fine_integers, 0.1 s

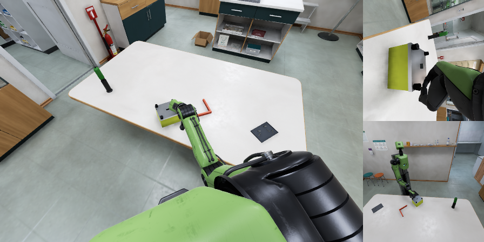R 600 -211 876, 41 -52 -75, 78 63 0, 0, tips 18 41 105, 19 54 107, 6 44 69, -10 41 61. Base. Head -22 56. Camera 116 -27 1505, 52 -21 -83, -38 -93 0
60010,-21150,87609,10626,22181,-4020,0,1795,4058,10546,1916,5367,10714,615,4352,6864,-988,4104,6120,0,0,0,-3855,9772

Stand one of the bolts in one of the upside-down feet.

60291,-21273,87448,10618,22191,-4006,0,1802,4158,10501,1930,5262,10665,609,4375,6797,-989,4099,6058,0,0,-2,-3847,9745
